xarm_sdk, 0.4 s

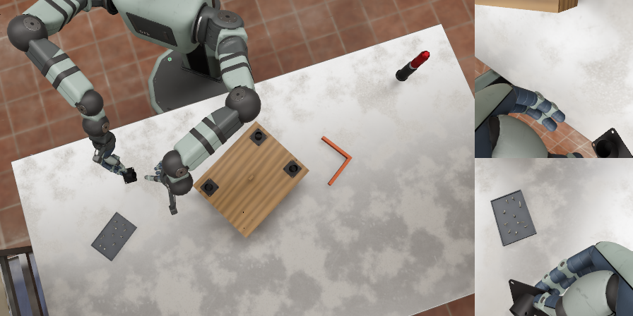R 562 56 221, 25 75 -62, 38 -66 -65, 0, tips 13 34 104, 19 43 105, 5 44 105, -8 36 47. L 539 157 257, 29 -81 -51, 62 -24 75, 35, tips 13 -16 105, 20 -63 106, 5 -63 105, -8 -34 55. Base. Camera 569 444 1418, -14 -6 -99, -35 94 0
right.set_servo_cartesian([562.3, 56.0, 220.9, -133.7, -26.6, 4.6])
right.set_gripper_position(0)
right.move_thumb(12.8, 33.8, 104.4)
right.move_index(19.4, 43.4, 105.2)
right.move_middle(5.5, 43.7, 104.6)
right.move_ring(-8.4, 35.9, 47.0)
left.set_servo_cartesian([538.9, 157.0, 257.4, 124.1, 25.8, 35.9])
left.set_gripper_position(368)
left.move_thumb(12.6, -15.7, 104.5)
left.move_index(19.7, -63.1, 105.6)
left.move_middle(5.2, -63.3, 105.0)
left.move_ring(-8.2, -33.9, 55.4)
base.move(0.0, 0.0, 0.0)

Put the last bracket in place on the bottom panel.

right.set_servo_cartesian([560.2, 56.4, 222.3, -133.7, -26.7, 4.7])
right.move_thumb(13.8, 41.7, 101.0)
right.move_index(18.4, 39.2, 103.7)
right.move_middle(5.1, 40.0, 102.8)
right.move_ring(-8.4, 35.3, 47.5)
left.set_servo_cartesian([537.2, 157.3, 258.6, 124.0, 25.7, 35.9])
left.set_gripper_position(370)
left.move_thumb(12.6, -15.5, 104.3)
left.move_index(19.6, -63.2, 105.6)
left.move_middle(5.2, -63.1, 105.2)
left.move_ring(-8.2, -33.9, 55.5)
base.move(11.3, -16.6, -6.1)
